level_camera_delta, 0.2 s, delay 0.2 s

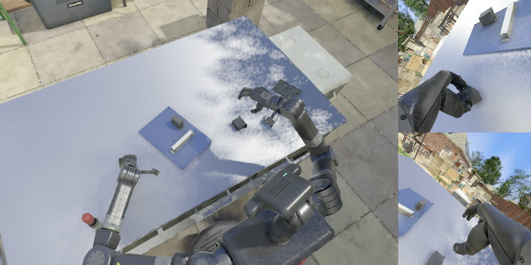R 255 988 721, -30 91 29, -65 -42 64, 67, tips 15 6 124, 23 88 125, 6 88 126, -10 40 66, -21 39 59. L -250 1184 478, -16 99 -3, 15 0 -99, 24, tips 15 -28 124, 23 -67 125, 6 -67 125, -10 -43 56, -22 -42 51. Base. Camera 1244, 4 87 50, 100 -4 0

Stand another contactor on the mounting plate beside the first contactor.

R500500501500500500501t500500500i500500500m500500500r500500500l500500499 L547450521504513523485t501486496i499507498m500507498r500500500l501501501 B500500500
